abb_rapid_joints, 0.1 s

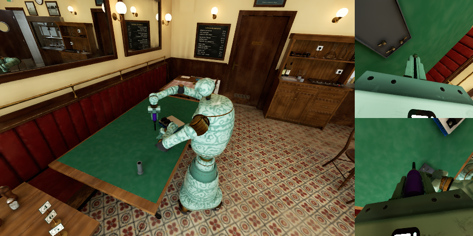R joints 107 4 -105 67 -105 98 -90, 542 -3 251, -1 0 -100, -87 -50 1, 37. L joints 56 15 -88 101 46 -120 67, 482 52 71, 67 19 -71, 58 47 67, 4. Torso joints 329. Base. Camera -81 1052 996, 30 -80 -52, -93 -37 4
T_ROB_R: MoveAbsJ [107.4,4.3,-104.9,66.8,-104.7,97.8,-89.8], vmax, fine, tool0;
T_ROB_R: g_MoveTo 37.2;
T_ROB_L: MoveAbsJ [56.0,15.4,-88.3,101.4,46.3,-120.1,67.2], vmax, fine, tool0;
T_ROB_L: g_MoveTo 3.8;
Set_torso [329.5];
Set_base [0.0,0.0,0.0];

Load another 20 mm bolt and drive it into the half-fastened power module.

T_ROB_R: MoveAbsJ [107.1,3.2,-104.9,64.9,-104.7,97.6,-90.5], vmax, fine, tool0;
T_ROB_R: g_MoveTo 27.3;
T_ROB_L: MoveAbsJ [59.1,13.6,-94.2,99.0,44.0,-119.8,58.9], vmax, fine, tool0;
T_ROB_L: g_MoveTo 0.5;
Set_base [0.0,-0.2,0.0];
